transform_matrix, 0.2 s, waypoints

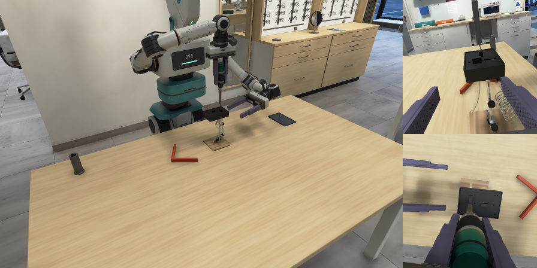R 413 7 351, 0 0 -100, -12 -99 0, 34. L 449 82 183, -7 -98 -20, -100 7 0, 99. Base. Camera 1342 -708 784, -71 46 -53, 56 83 -3
right matrix: 0.992 -0.124 0.001 0.413 -0.124 -0.992 -0.002 0.007 0.002 0.001 -1.000 0.351; gripper: 0.034
left matrix: -0.017 -0.997 -0.070 0.449 -0.195 0.072 -0.978 0.082 0.981 -0.003 -0.196 0.183; gripper: 0.099
base: 0.000 0.000 0.000

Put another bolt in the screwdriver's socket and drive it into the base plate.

right matrix: 0.996 -0.086 0.003 0.405 -0.086 -0.996 -0.001 0.009 0.003 0.000 -1.000 0.351; gripper: 0.024
left matrix: -0.015 -0.997 -0.077 0.426 -0.180 0.079 -0.981 0.066 0.984 -0.001 -0.180 0.190
